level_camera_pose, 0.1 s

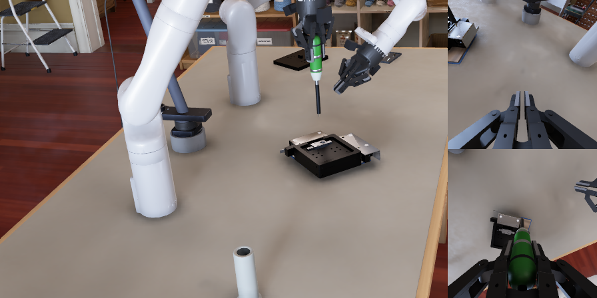R 167 586 1697, 2 100 -2, 79 0 62, 31. L 260 776 1908, -74 63 -23, -40 -14 91, 6. Camera 851, -5 44 90, 99 12 0
R542647674502600498579500562031 L565694727426563477460486591006

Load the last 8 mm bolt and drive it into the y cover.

R543648667501600497589501545000 L571694740434573482456481588008
